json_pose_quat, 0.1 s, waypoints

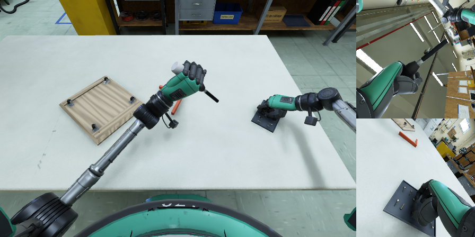R 491 -389 -2, 5 6 -100, 60 80 8, 1, tips 17 35 105, 18 59 108, 6 43 74, -10 41 66, -21 40 59. L 497 -59 268, 91 -36 22, 42 74 -53, 0, tips 35 -64 102, 20 -37 68, 5 -36 68, -10 -32 64, -22 -31 61. Base. Head 0 52. Camera 111 0 562, 54 0 -84, 0 -100 0
{"right": {"position": [0.491, -0.389, -0.002], "rotation": [0.014, 0.316, 0.948, 0.035], "gripper": 0.001, "thumb": [0.017, 0.035, 0.105], "index": [0.018, 0.059, 0.108], "middle": [0.006, 0.043, 0.074], "ring": [-0.010, 0.041, 0.066], "little": [-0.021, 0.040, 0.059]}, "left": {"position": [0.497, -0.059, 0.268], "rotation": [0.695, -0.061, 0.621, -0.358], "gripper": 0.000, "thumb": [0.035, -0.064, 0.102], "index": [0.020, -0.037, 0.068], "middle": [0.005, -0.036, 0.068], "ring": [-0.010, -0.032, 0.064], "little": [-0.022, -0.031, 0.061]}, "base": [0.000, 0.000, 0.000], "head": [0.001, 0.908]}

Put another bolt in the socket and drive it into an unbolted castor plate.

{"right": {"position": [0.490, -0.389, -0.005], "rotation": [0.014, 0.319, 0.947, 0.036], "gripper": 0.000, "thumb": [0.018, 0.040, 0.103], "index": [0.019, 0.053, 0.105], "middle": [0.006, 0.043, 0.071], "ring": [-0.010, 0.041, 0.063], "little": [-0.021, 0.040, 0.057]}, "left": {"position": [0.498, -0.060, 0.268], "rotation": [0.694, -0.061, 0.623, -0.357], "thumb": [0.035, -0.066, 0.102], "index": [0.021, -0.045, 0.056], "middle": [0.005, -0.044, 0.060], "ring": [-0.011, -0.041, 0.055], "little": [-0.022, -0.039, 0.048]}, "base": [0.000, -0.001, 0.000], "head": [0.003, 0.908]}
